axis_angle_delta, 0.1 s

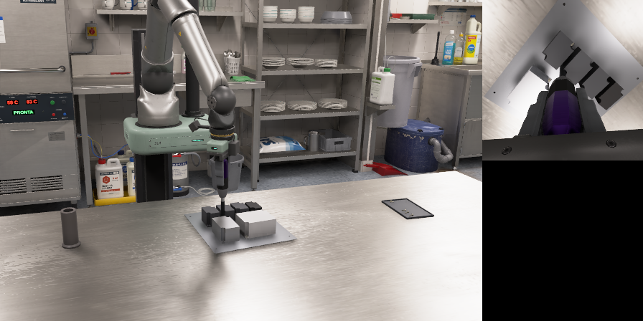R 504 97 148, -3 3 -100, -77 63 4, 31. Base. Camera 1755 -285 595, -90 31 -29, 32 95 2

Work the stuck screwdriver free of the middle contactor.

position: -0.1 0.0 0.0; rotation: 0.29 -0.95 -0.06 0.9; gripper: 2.1
base: 0.0 0.0 0.0
